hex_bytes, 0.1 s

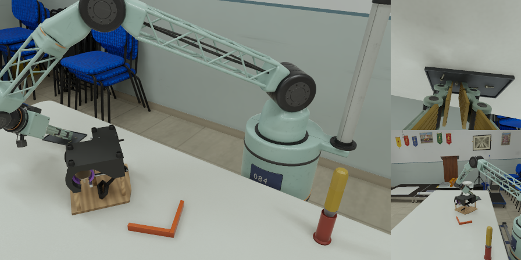R -511 671 1128, 29 64 71, -93 0 38, 14. Base. Camera 1461, 1 49 87, 100 -2 0

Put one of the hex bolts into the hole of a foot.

800800800800800800F5E800800800
